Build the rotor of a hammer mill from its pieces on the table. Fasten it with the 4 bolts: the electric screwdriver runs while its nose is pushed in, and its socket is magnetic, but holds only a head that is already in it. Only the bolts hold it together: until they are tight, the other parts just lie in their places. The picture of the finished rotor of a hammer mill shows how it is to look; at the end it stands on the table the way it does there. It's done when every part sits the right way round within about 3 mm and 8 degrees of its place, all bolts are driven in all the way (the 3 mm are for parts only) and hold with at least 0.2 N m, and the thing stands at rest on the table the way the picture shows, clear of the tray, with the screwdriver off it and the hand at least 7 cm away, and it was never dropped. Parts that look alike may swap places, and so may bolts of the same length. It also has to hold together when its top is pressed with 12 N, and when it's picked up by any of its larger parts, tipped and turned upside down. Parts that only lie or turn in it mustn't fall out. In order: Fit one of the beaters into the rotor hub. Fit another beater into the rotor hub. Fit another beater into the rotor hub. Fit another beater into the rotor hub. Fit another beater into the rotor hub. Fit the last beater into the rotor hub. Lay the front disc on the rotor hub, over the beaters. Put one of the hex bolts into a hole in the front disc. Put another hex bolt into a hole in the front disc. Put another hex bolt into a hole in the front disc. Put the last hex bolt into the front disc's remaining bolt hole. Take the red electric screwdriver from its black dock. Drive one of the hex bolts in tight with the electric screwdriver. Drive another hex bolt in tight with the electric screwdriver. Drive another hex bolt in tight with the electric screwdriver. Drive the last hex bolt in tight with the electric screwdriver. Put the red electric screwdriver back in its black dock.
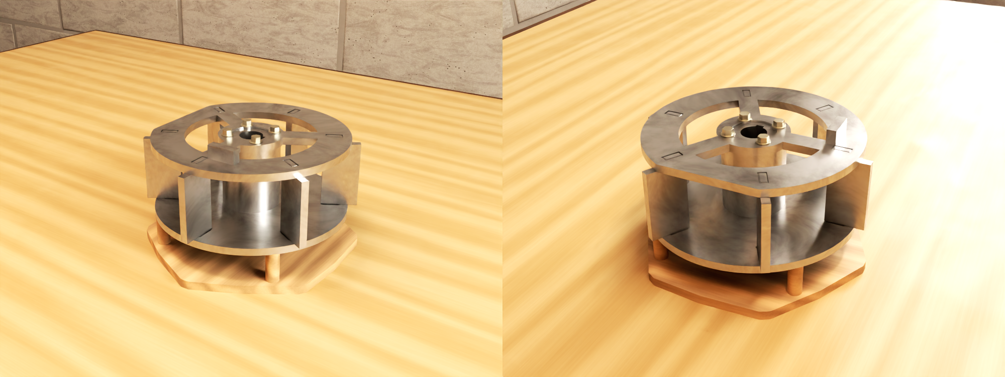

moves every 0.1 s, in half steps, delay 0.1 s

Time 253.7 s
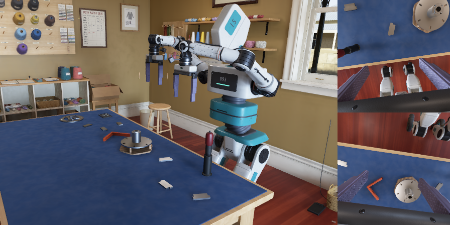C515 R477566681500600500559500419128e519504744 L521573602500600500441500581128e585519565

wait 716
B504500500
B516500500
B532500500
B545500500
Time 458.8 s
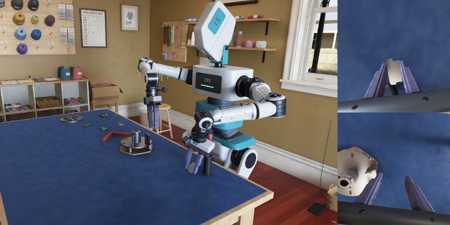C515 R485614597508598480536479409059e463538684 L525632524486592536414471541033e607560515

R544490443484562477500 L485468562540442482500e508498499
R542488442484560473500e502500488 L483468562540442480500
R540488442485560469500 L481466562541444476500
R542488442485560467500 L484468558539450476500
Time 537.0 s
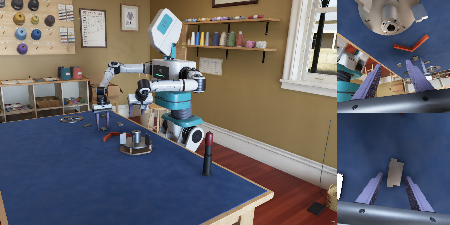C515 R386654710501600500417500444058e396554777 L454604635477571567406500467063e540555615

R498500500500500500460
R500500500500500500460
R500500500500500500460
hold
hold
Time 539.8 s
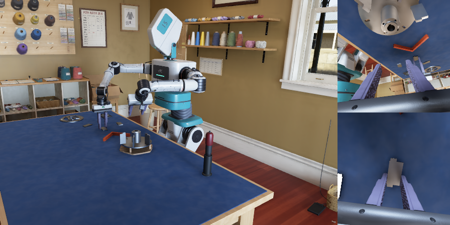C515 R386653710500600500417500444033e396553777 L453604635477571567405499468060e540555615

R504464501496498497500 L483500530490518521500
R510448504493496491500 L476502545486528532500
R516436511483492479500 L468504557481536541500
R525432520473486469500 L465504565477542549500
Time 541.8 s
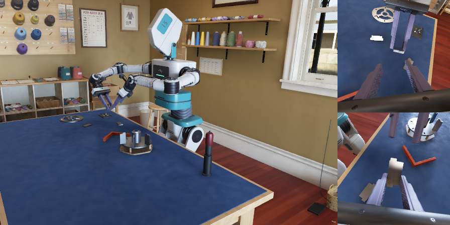C515 R399620721553571454435500424033e399558817 L413608706450572548550478584059e505561623

L475500538478524525500e464488522
L486500524487514514500
L494498511493506507500
hold
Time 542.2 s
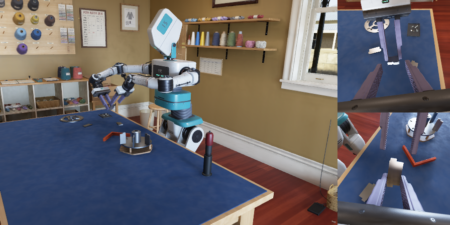C515 R399620721553571454435500424033e399559817 L408608714447571546565499576059e496559628

hold
hold
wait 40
L500504502
L495510503502500500500
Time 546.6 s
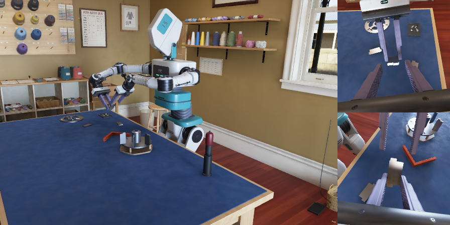C515 R399620721553571454435500424033e399559817 L408608714446571546565500576059e496559629

L488518508504500503500
L479528517503500505500
L474532520503500505500
L479526517
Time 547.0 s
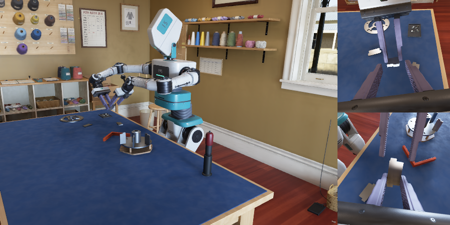C515 R399620721553571454435500424033e399559817 L405612716445569547565500576059e494562630

L488516510502500502500
L495508503
hold
hold
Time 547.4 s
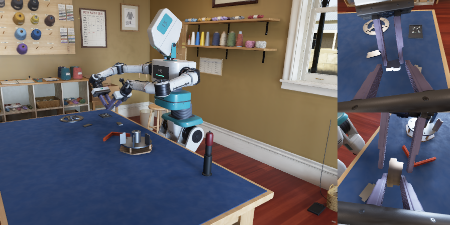C515 R399620721553571454435500424033e399559817 L402616718444568548565500576059e492566632

L500500500500500500460
L500500500500500500460
L500500500500500500460
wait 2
L500500500500500500463
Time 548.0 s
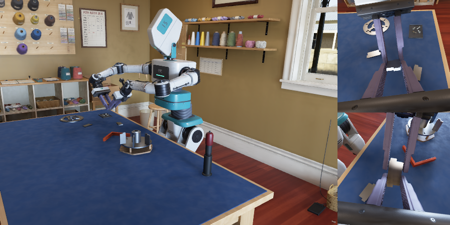C515 R399620721553571454435500424033e399559817 L402616718444568548565500576033e492566632

hold
hold
R500500500500500500530
hold
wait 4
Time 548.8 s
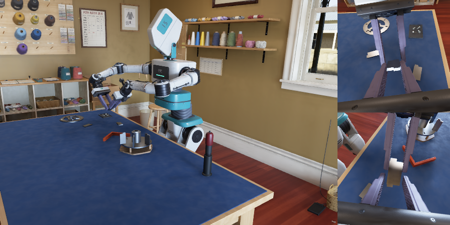C515 R399620721553571454435500424063e399559817 L402616718444568548565500576033e492566632

hold
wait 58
R500498502
R495494505
R492490511502500500496 L502498498498502502500
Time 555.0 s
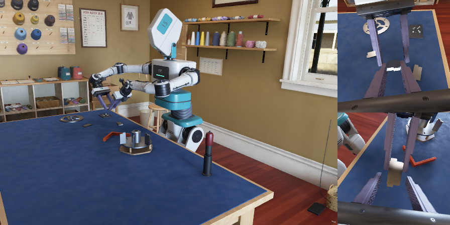C515 R399619721553571454435500424063e399558817 L402616718444568548565500576033e492566632

R493494519509504506500 L506498489494504501500
R499504528520510512500 L511498473487508502500
R512522537533516520506 L523498451479514505500
R525542545544520528500 L532498432469522505500
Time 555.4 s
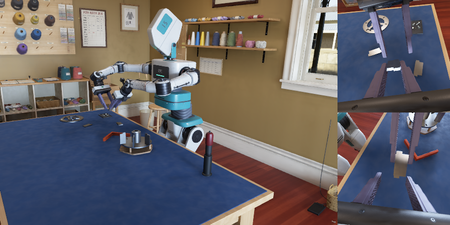C515 R399621728544582462429505430059e400555821 L405616712446571545570509571033e495563630

R536558549549524533500 L541496416461530505500e537450472
R538564549549528537500 L546492406455534504500
R537564547542528538500 L547492403455536502500
R530562540533524532500 L545492400455536500500
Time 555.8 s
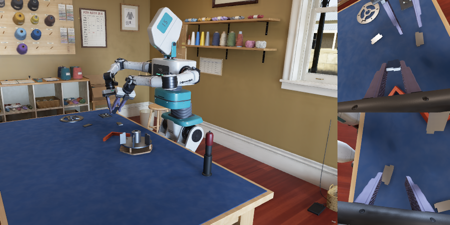C515 R407634738514598488415506447059e400549819 L415614692453582533584530545033e504553623

R518556525522518524500 L543492402456538499500
R508548514514512515500 L543494402458540497500
R503534507507506505500 L543494402458540495500e541472487
R502520502e498502487 L545494400458542495500
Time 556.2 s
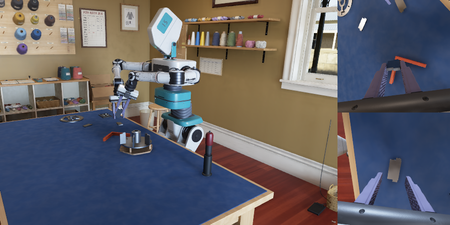C515 R410645742501600500410501456059e398552812 L425613671462591517593537506033e514546620

R500508500 L545492400461542493500e538478490
Re498496498 L545494400463542490500
L543496402464542488500
R500504502 L539506411466540488500
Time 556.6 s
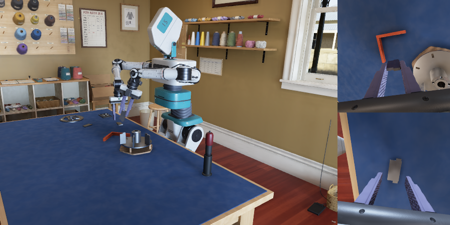C515 R410646742501600500410501456059e397551811 L435611649472596501590527466033e522542618

L531518428473532489500
L523530447481522491500
L513548472491512494500
L506558489496506499500
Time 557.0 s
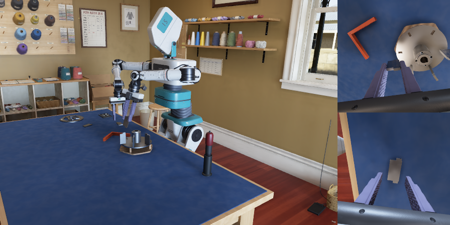C515 R410646742501600500410501456059e397551811 L440618637478597492584515447033e525544617

L503558496
L500550500
L500536500
L500520500
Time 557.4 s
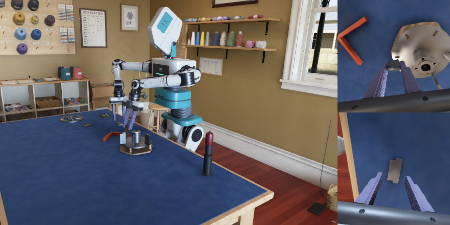C515 R409646742501600500410501456059e397551811 L440629636477597491583515446033e525549616

L500508502
hold
hold
L500498500
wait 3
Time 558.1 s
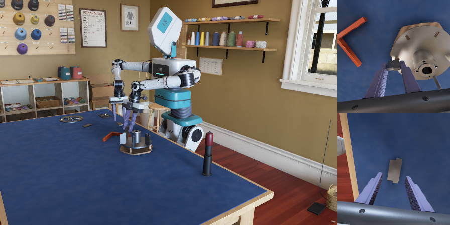C515 R409646742501600500410501456059e397551811 L440631637477597491583515446033e524549616

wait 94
L498504500
L496508499
L498510500
L500508500
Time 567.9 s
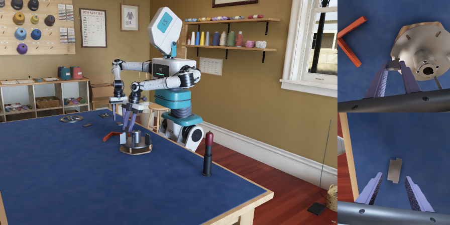C515 R409646742501600500410501456059e397551811 L440632636477597492583515446033e524550616

L502506502
L506504503
L508504503500500498500
L508504499501500494500
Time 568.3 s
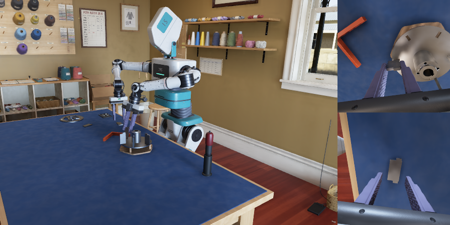C515 R410646742501600500410501456059e397551811 L440632637477597491583515446033e524550616

L504504499504502489500
L500504498507502483500
L498506498510502479500
L496506497510500477500
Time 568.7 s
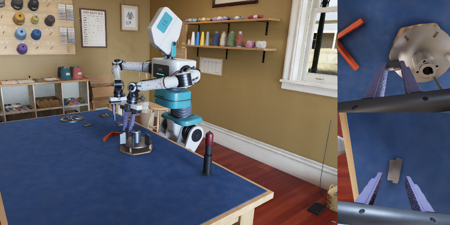C515 R409646742501600500410501456059e397551811 L440633636488599496584508446033e519550618

L494506497510500477500
L494504497508500479500
L496504499504500487500
L498504500
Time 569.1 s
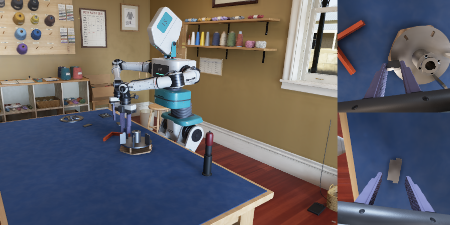C515 R409646742501600500410501456059e397551811 L438634635502600502584499446033e510551621

L498502498
L498504498
hold
L498504500500500500500
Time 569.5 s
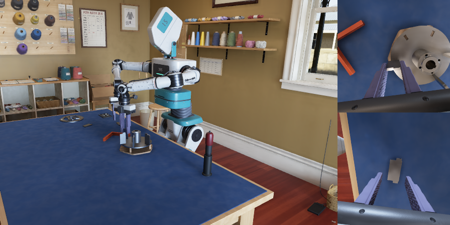C515 R410646742501600500410501456059e397551811 L438634635502600502584499446033e509551621

hold
hold
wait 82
L500504498
hold
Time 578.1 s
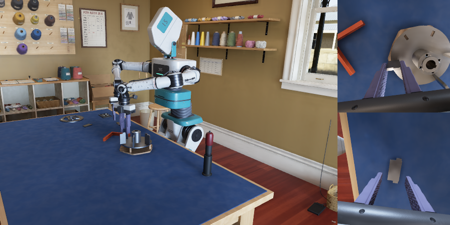C515 R410646742501600500410501456059e397551811 L438634635502600502584499446033e509552621

hold
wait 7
R500502500
R500508500
R500518498
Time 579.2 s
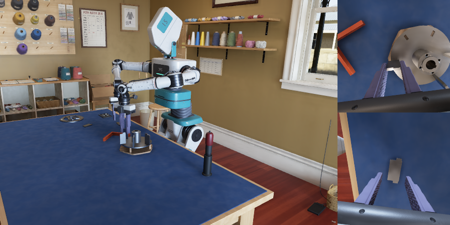C515 R410647742501600500410501456059e397551811 L438634635502600502584500446033e509552621

R500528498500500502500
R500532500
R500526500
R500516500
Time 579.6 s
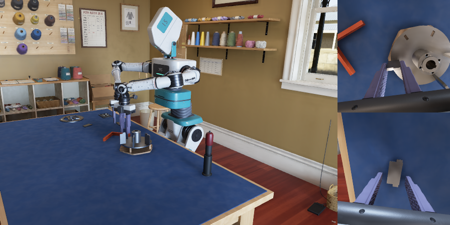C515 R410653742500600499410500456059e397554809 L438634635502600502584500446033e509552621

R500508500
hold
hold
R500500500500500500460 L500504498500500500525
R500500500500500500460
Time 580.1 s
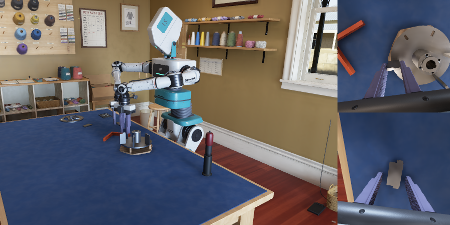C515 R410654742500600499410500456059e397555809 L438634635502600502584500446033e510552621

R500500500500500500460
R500500500500500500460
R500500500500500500490 L498502500
R500500500500500500490
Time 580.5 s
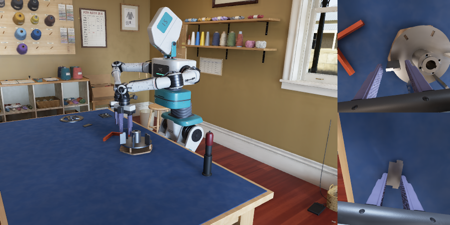C515 R410654742500600499410500456033e397555809 L438635635502600502584500446058e509552621

R500500500500500500490
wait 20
R500496500 L500496500
R500488502 L500488500
R498476500500498498500 L500472500
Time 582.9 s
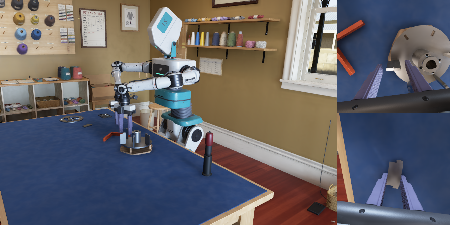C515 R410654742500600499410500456033e397555809 L438634635502600502584500446058e509552621

R495462495497496495500 L500456500
R492450486491494490500 L499446504500498500500e502470500
R492442476485488483500 L495440515502494502500
R486440465476482476500 L490446535507484505500
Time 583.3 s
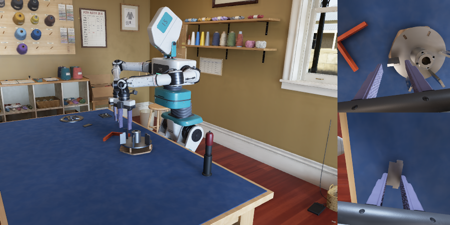C515 R409644740506600495412503453033e398551815 L438624636501600502585500447058e510546621

R481442456465478468500 L480460555512470510500
R476442449457474464500 L471472574516460513500
R473442445453472466500 L464482589520452514500e498496502
R474444449454476470500 L461488599524448514500
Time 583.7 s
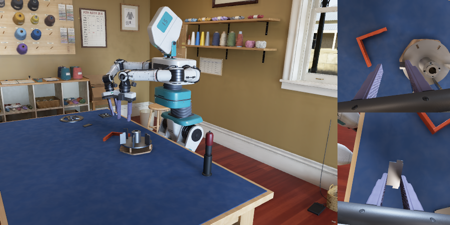C515 R404631730533590472424508436033e400553819 L433616649491599511595512470058e510544621

R479450458460482475500 L460488603528448515500
R485460469469486482500 L462488603530448513500e491508503
R491474480479490490500 L462486601533450510500
R496488489489496494500 L462486601537452508500e485508508
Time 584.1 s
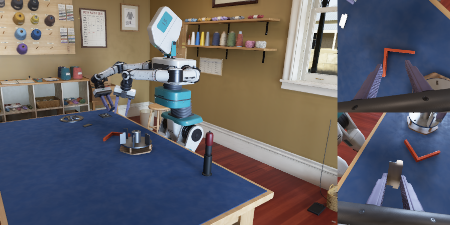C515 R400621722552573455434501425033e399557817 L424613672474594524596523513058e508546622

R497496495 L460488601537452506500
R498498500498500500500 L459486600540452505500
L458486602542454505500
L463488595540458503500
